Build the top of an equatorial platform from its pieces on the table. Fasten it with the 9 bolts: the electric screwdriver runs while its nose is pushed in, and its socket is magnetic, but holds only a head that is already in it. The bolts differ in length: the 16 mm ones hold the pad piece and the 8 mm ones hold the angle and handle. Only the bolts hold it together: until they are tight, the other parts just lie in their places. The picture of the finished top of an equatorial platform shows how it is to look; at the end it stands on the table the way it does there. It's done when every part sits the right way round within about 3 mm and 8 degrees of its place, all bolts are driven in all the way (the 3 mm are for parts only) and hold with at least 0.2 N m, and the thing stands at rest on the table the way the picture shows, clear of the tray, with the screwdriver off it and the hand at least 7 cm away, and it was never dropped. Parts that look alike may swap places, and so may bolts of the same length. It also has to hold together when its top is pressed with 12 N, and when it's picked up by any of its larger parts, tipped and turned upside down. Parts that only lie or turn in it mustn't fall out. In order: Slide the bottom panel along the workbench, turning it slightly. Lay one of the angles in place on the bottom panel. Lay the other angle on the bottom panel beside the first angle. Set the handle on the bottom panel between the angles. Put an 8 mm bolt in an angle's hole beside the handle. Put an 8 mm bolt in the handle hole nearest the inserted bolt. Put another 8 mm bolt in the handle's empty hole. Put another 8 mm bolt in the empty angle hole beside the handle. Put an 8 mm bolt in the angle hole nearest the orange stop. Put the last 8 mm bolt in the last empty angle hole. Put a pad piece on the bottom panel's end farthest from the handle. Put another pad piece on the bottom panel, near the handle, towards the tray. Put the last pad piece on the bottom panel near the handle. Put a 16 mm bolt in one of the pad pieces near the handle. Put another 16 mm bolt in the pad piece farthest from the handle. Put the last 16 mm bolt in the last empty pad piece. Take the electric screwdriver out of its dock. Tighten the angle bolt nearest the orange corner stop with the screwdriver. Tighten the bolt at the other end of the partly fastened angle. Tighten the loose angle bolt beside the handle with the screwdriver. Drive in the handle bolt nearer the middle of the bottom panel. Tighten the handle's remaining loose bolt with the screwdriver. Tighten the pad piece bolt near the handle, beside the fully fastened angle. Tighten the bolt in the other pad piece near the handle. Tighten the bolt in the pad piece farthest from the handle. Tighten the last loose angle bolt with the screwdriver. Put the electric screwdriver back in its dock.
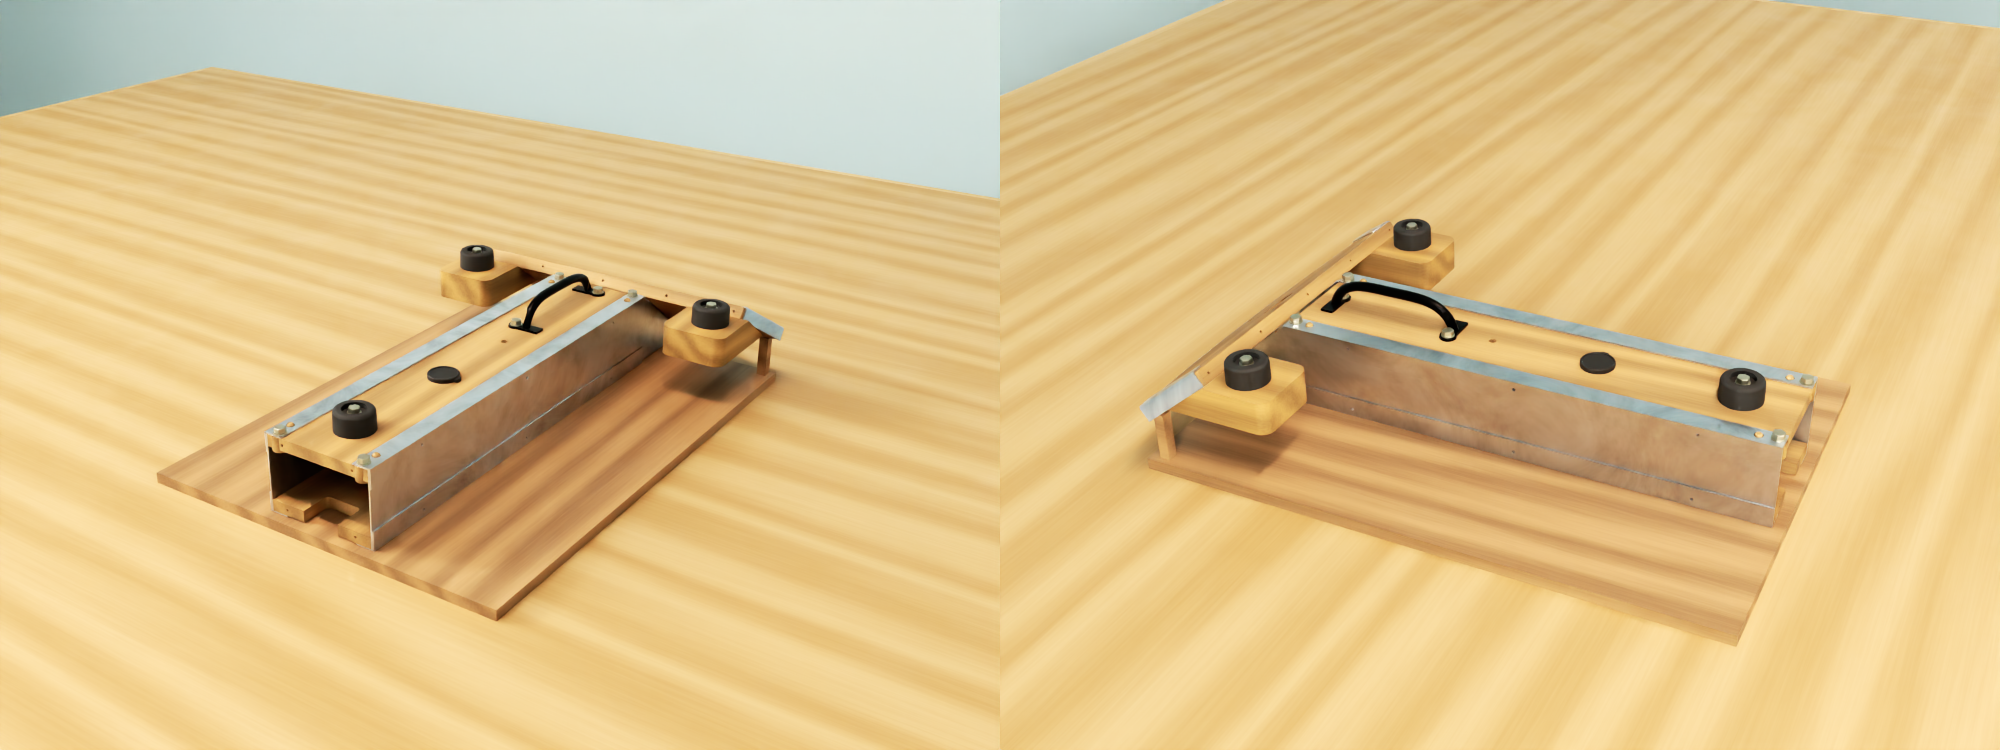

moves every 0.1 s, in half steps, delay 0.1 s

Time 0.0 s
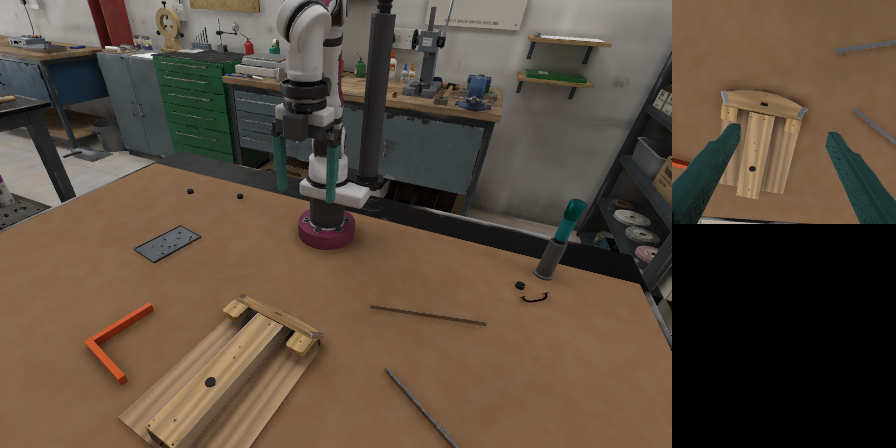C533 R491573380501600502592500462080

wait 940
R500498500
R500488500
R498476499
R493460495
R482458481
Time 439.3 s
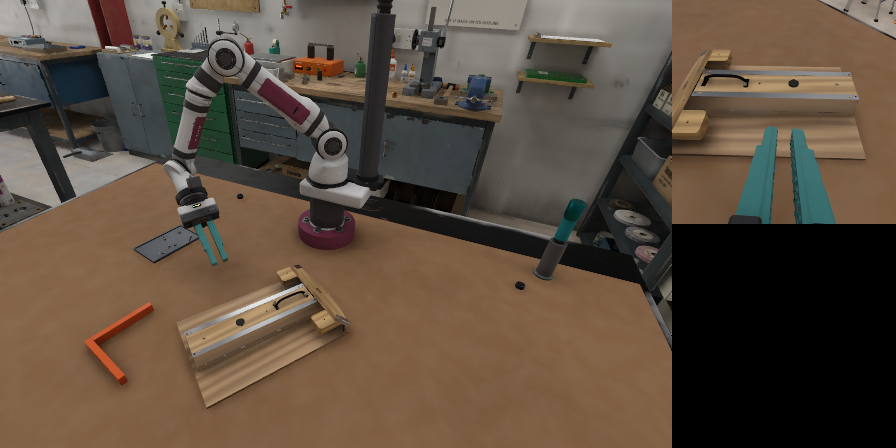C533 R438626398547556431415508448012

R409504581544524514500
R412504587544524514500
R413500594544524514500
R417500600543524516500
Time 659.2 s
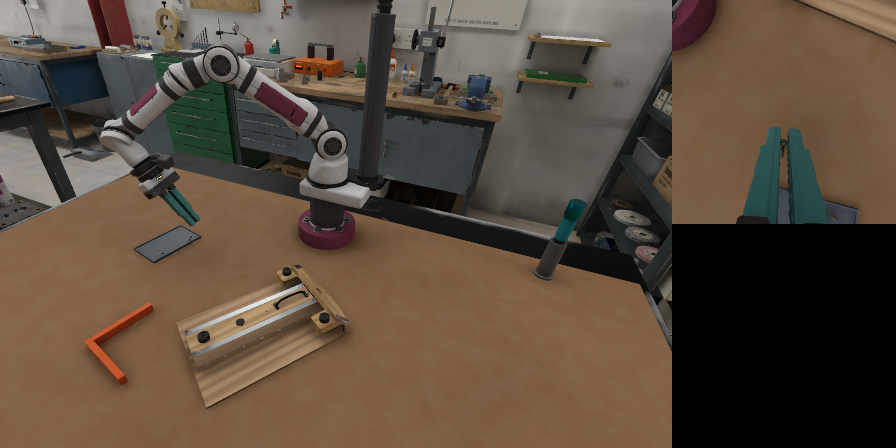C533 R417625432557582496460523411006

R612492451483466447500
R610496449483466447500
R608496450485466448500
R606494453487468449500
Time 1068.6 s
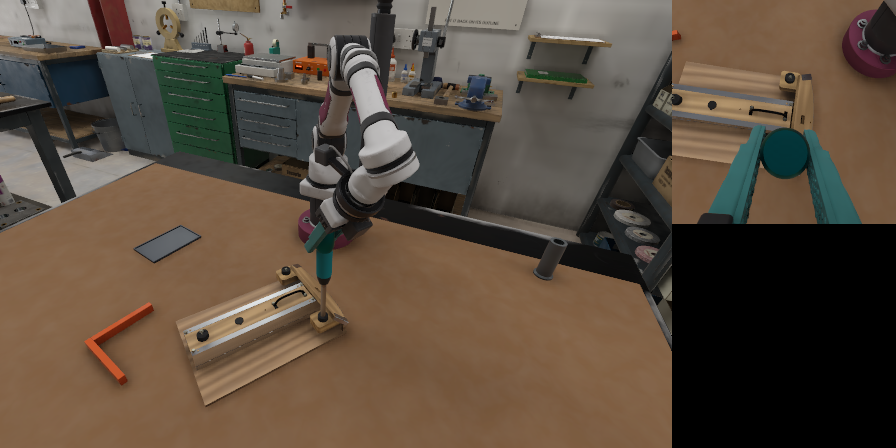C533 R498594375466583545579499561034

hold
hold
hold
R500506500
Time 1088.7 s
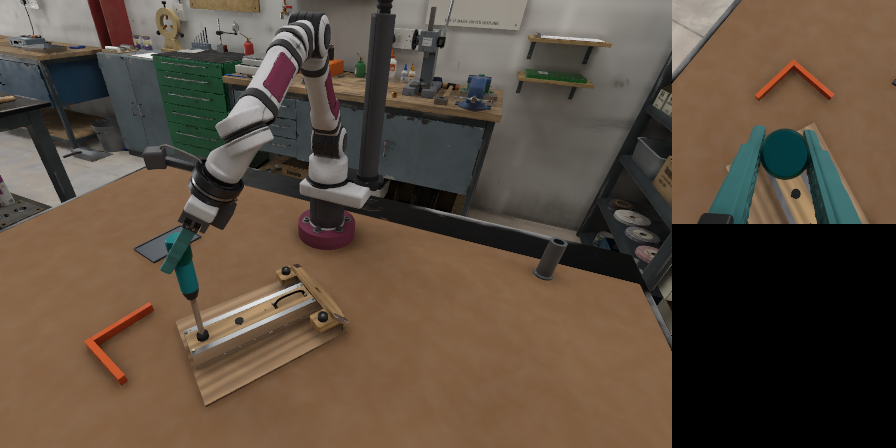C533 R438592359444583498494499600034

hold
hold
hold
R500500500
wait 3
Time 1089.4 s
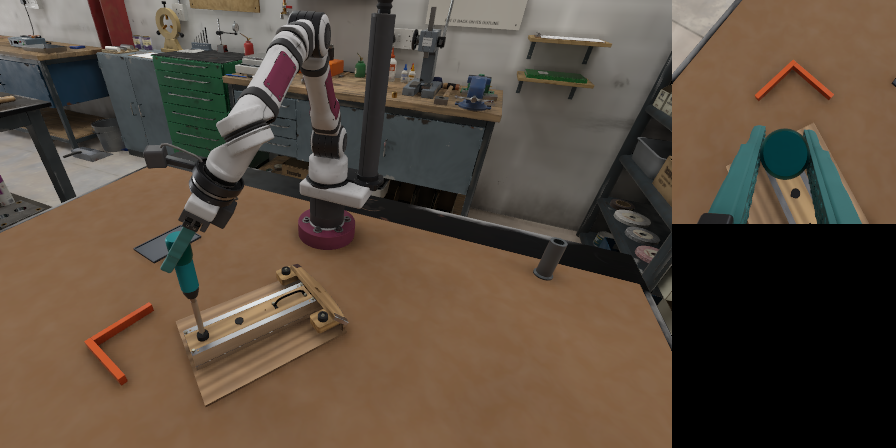C533 R438592360444583498495499600034

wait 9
R500502500
R500506500
R500508500
hold
R500502500
R498498499
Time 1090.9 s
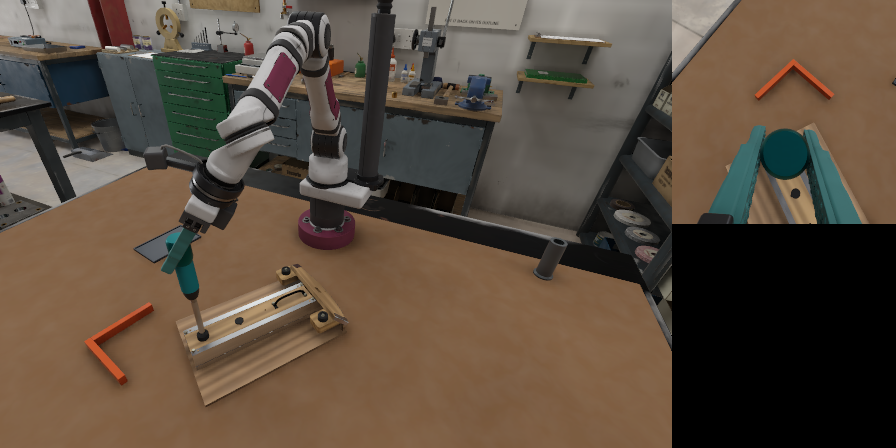C533 R438592360444583498494499600034

R497498501
hold
R500500500
hold
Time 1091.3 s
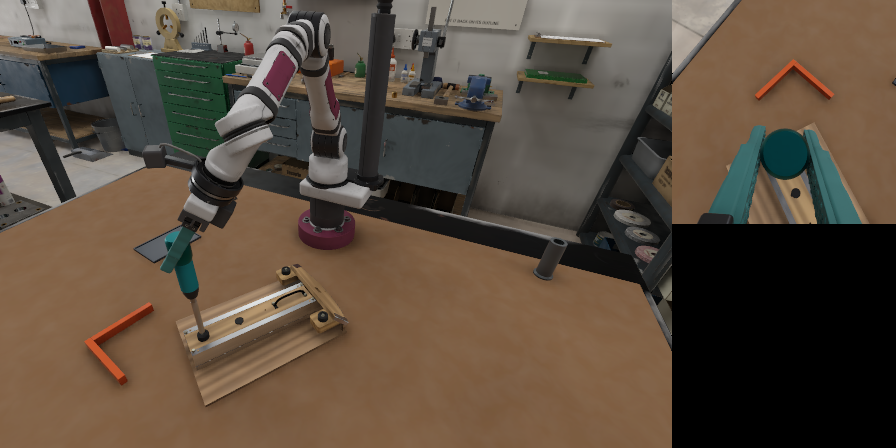C533 R438592360444583498495499600034

hold
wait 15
R497500501
hold
hold
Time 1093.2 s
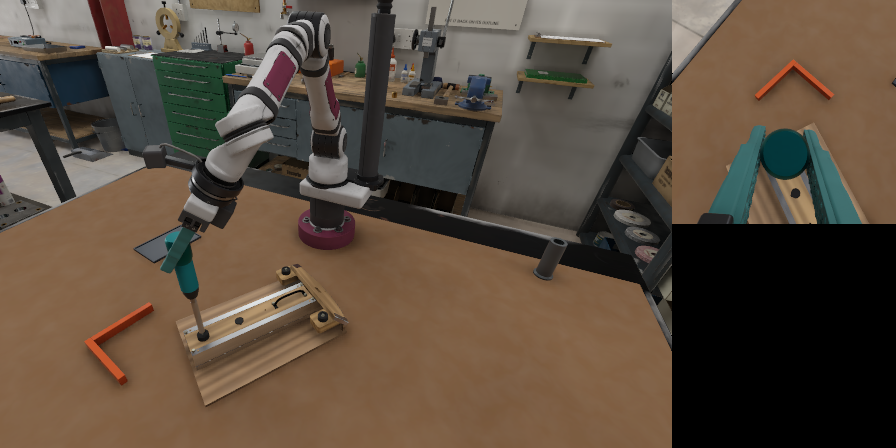C533 R438592360444583498495499600034

R498498499
R501500498
hold
R503500499499498502500
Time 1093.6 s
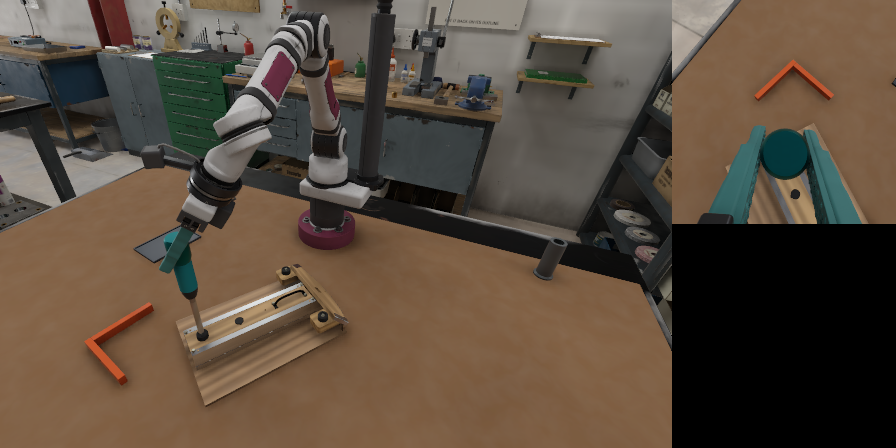C533 R438592360444583498495499600034

hold
hold
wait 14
R500504500
R500510500
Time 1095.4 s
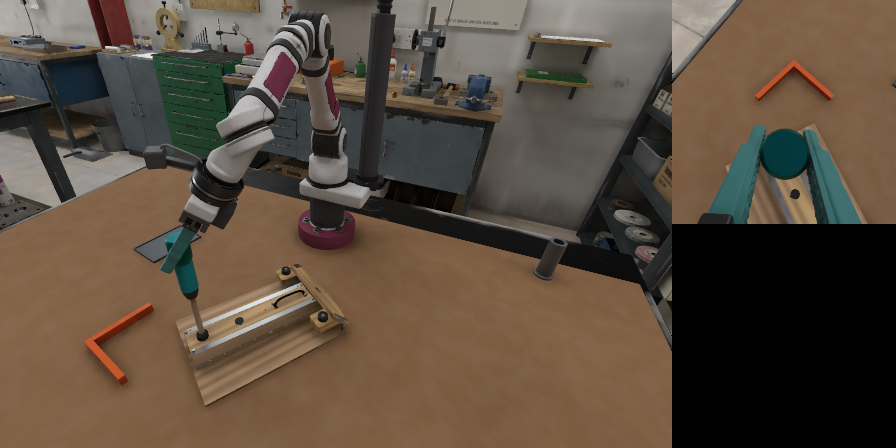C533 R438592359444583497494499600034

hold
hold
hold
hold
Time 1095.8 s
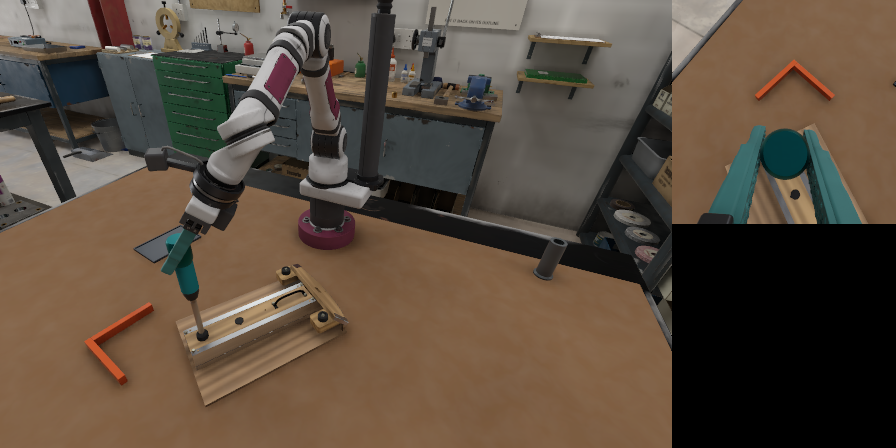C533 R438593359443582497494499600034

hold
hold
hold
hold
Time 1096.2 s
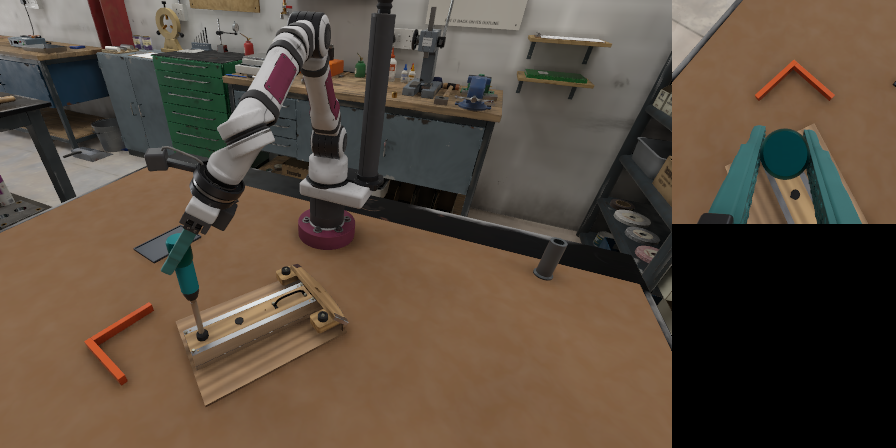C533 R438593359443582497494499600034

R501506498
hold
R500506500
R500506500
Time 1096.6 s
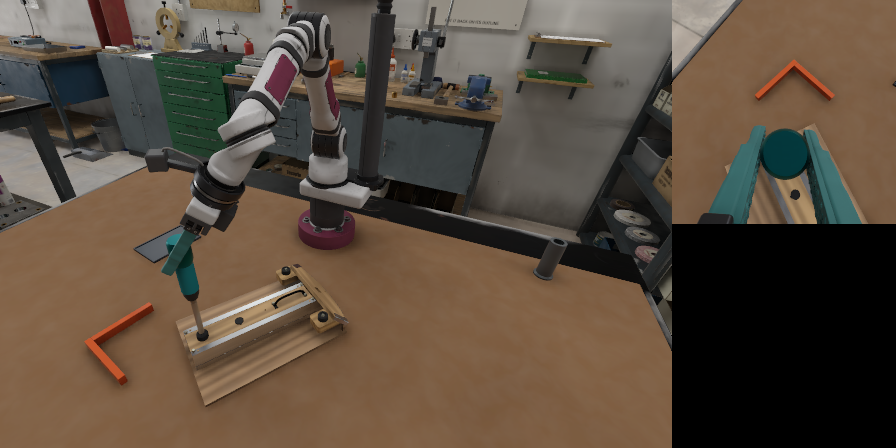C533 R438593359443582498494498600034

hold
hold
hold
hold
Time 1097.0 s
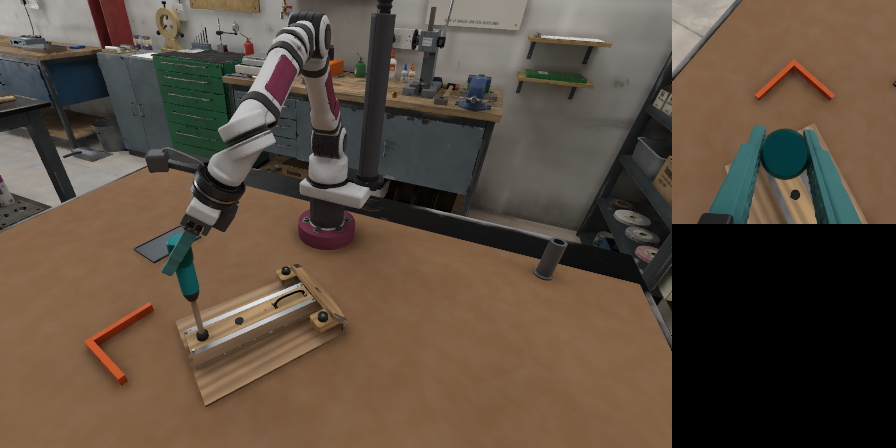C533 R438593359443582498494499600034

hold
hold
hold
R498506499
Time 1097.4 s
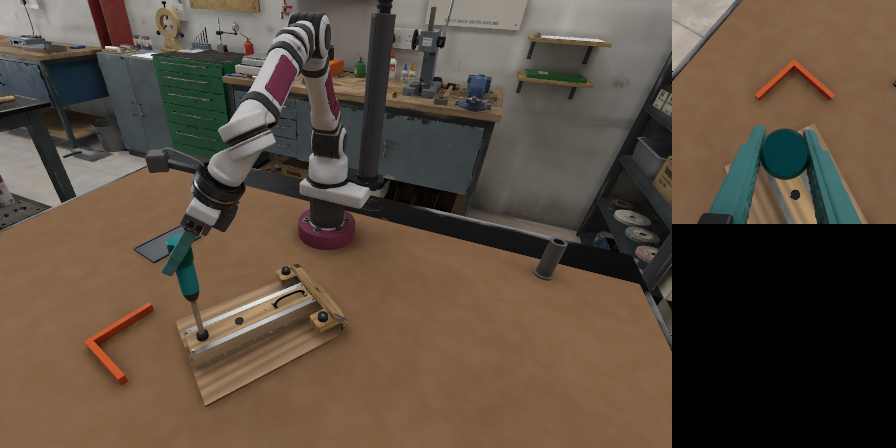C533 R438593359443582498494499600034

hold
hold
hold
hold
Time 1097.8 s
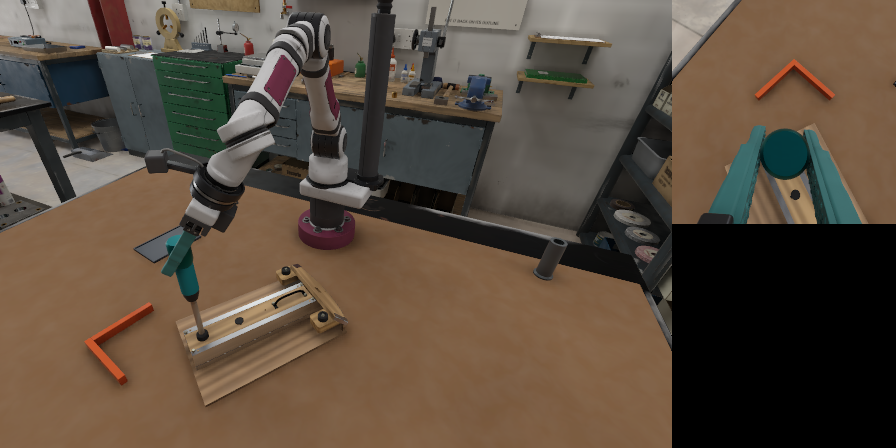C533 R438593359443582498494499600034

hold
hold
hold
hold
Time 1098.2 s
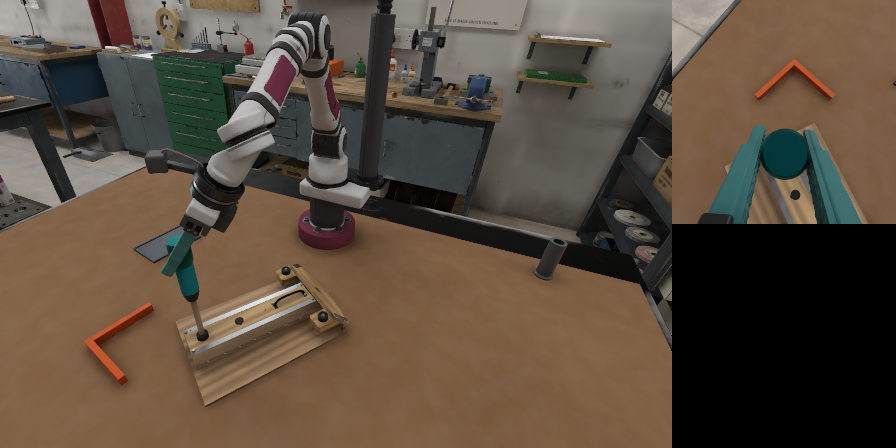C533 R438593359443582498494499600034

R500506500
hold
hold
hold
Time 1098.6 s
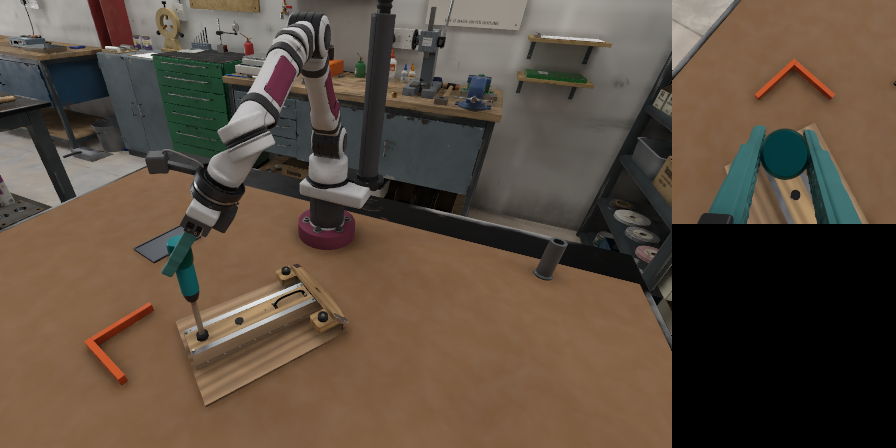C533 R438594359443582497494499600034

hold
hold
hold
hold
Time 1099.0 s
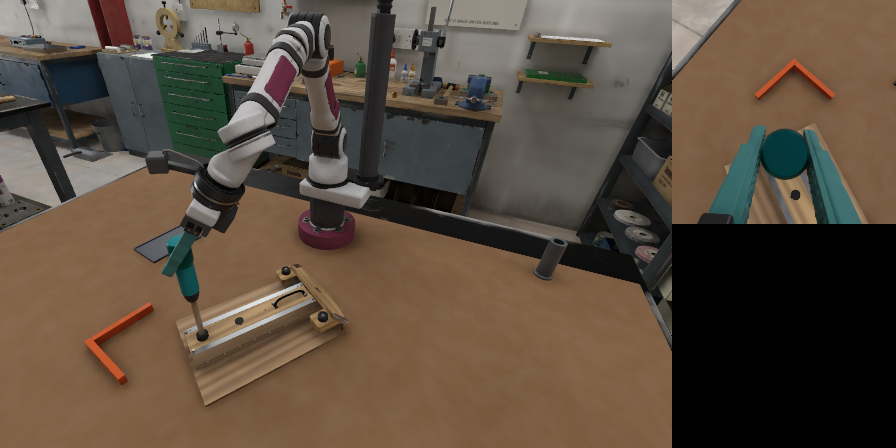C533 R438594359443582498494499600034

hold
hold
R498506499
hold
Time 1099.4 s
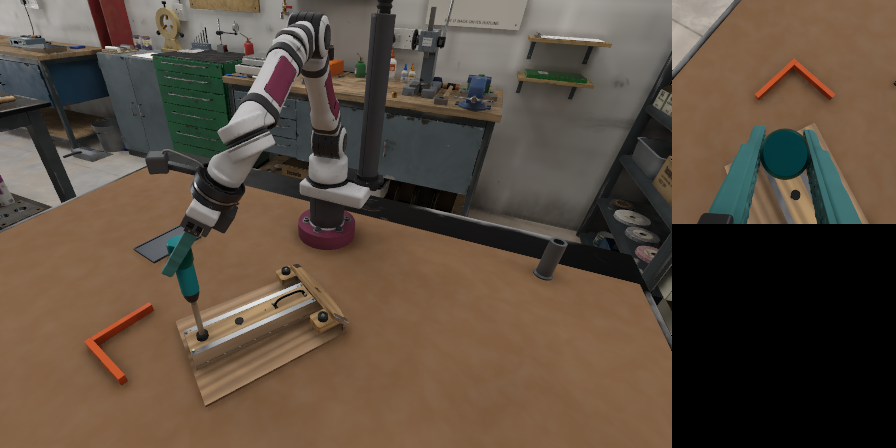C533 R438594359443582498494499600034

R500506500
hold
hold
hold
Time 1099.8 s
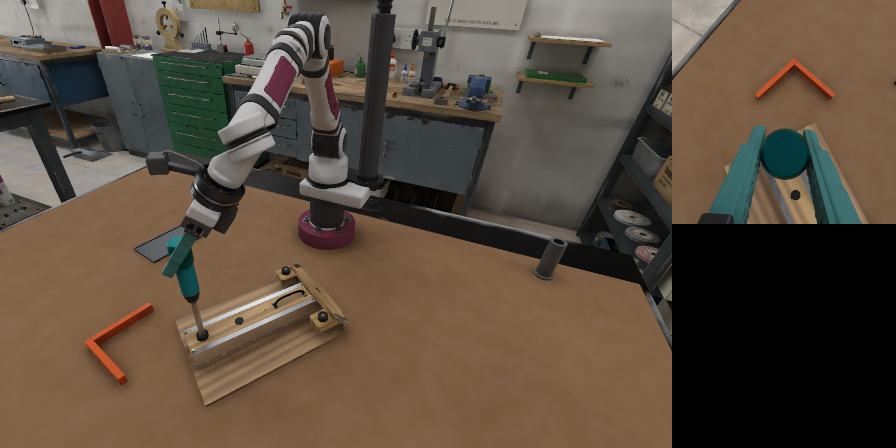C533 R438594359443582497494499600034

hold
hold
hold
hold
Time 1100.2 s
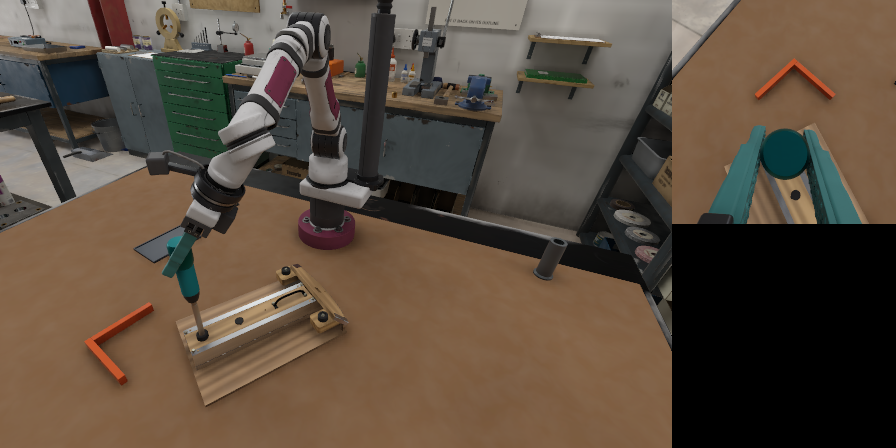C533 R438594359443582497494499600034

hold
R498506499
hold
hold
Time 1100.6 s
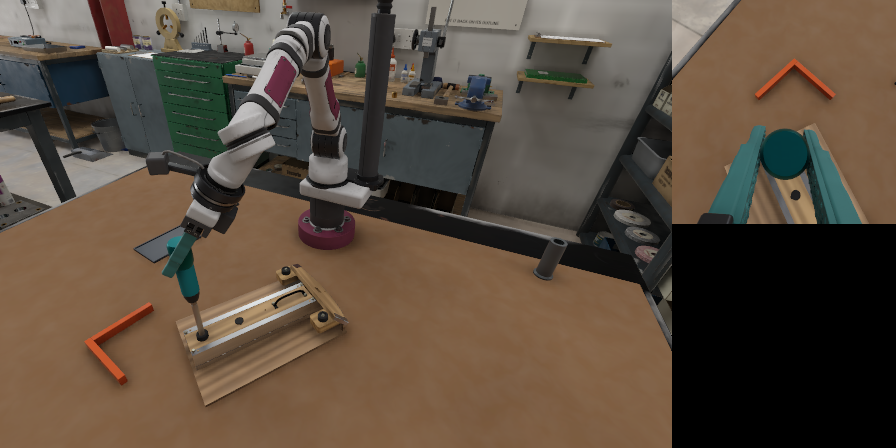C533 R438594359444582497494499600034

R500500500
R500498500
R500498500
hold
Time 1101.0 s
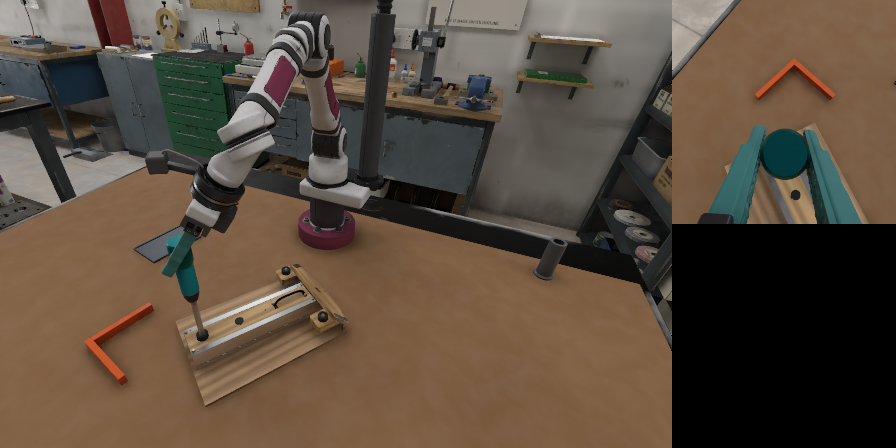C533 R438594359444582497494499600034

hold
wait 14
R503502497501500503500
R507504494505500504500
R514504488509500510500
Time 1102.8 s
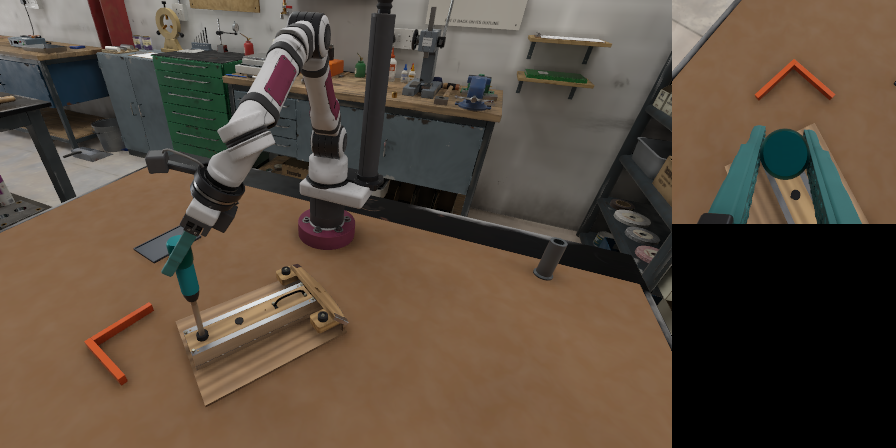C533 R438594359443582498494498600034

R520504483512500514500
R527504477515500517500
R531506474516500518500
R528508475515500517500
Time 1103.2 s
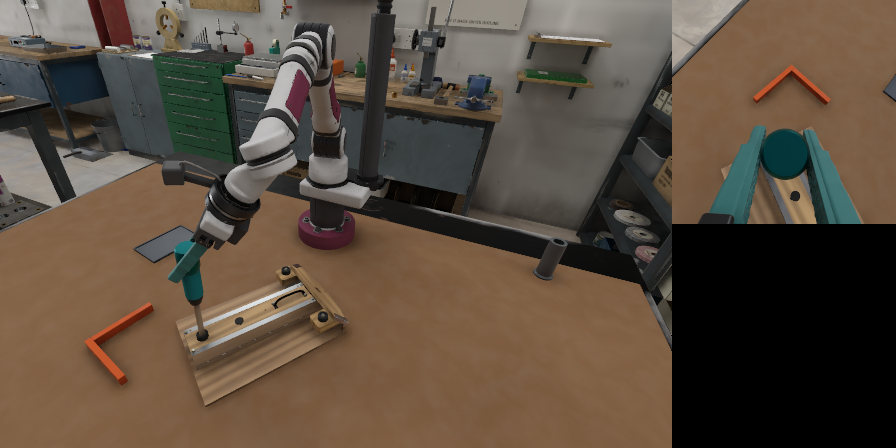C533 R441593357437577503494491599033

R521510481512500512500
R514506486508500508500
R509504495505500504500
R499502502499500497500
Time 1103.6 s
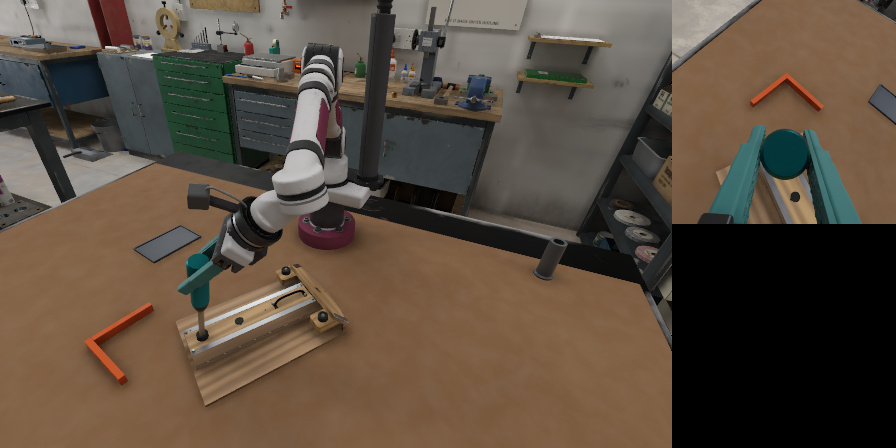C533 R447594352427568511497480598034

R491498507495500491500
R489496506493500491500
R493496506
R497494503
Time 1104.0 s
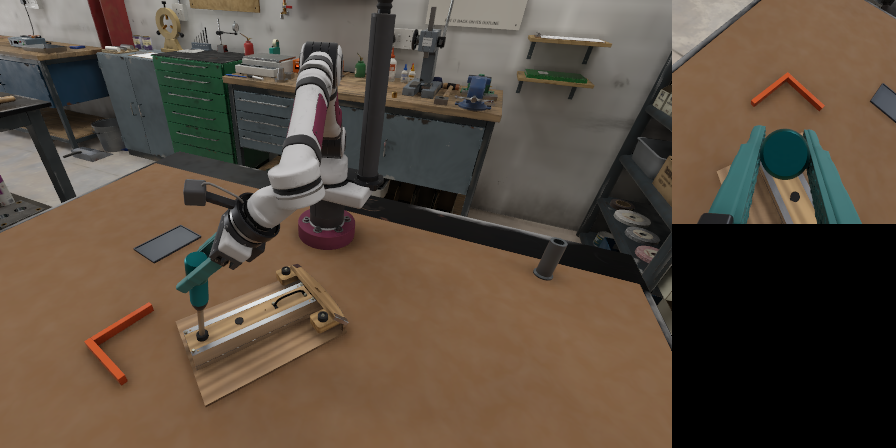C533 R446593353429570510496482598034

R497492501
hold
hold
hold
